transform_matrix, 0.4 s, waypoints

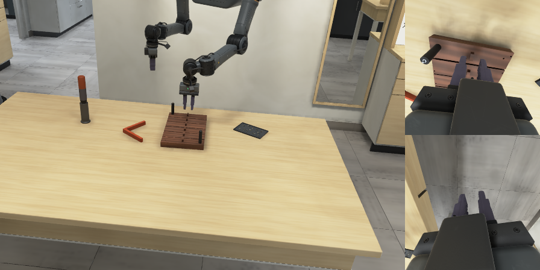R 330 -210 132, 0 0 -100, -71 -71 0, 25. L 533 207 76, 0 -1 -100, -53 85 0, 26. Base. Camera 1983 1243 893, -74 -48 -48, -57 82 6
right matrix: 0.709 -0.706 0.004 0.330 -0.706 -0.709 0.001 -0.210 0.003 -0.004 -1.000 0.132; gripper: 0.025
left matrix: -0.850 -0.526 -0.003 0.533 -0.526 0.850 -0.007 0.207 0.006 -0.004 -1.000 0.076; gripper: 0.026
base: 0.000 0.000 0.000

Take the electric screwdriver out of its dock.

right matrix: 0.708 -0.706 0.005 0.330 -0.706 -0.708 0.001 -0.211 0.003 -0.004 -1.000 0.131
left matrix: -0.846 -0.533 -0.009 0.534 -0.533 0.846 0.000 0.206 0.007 0.005 -1.000 0.126
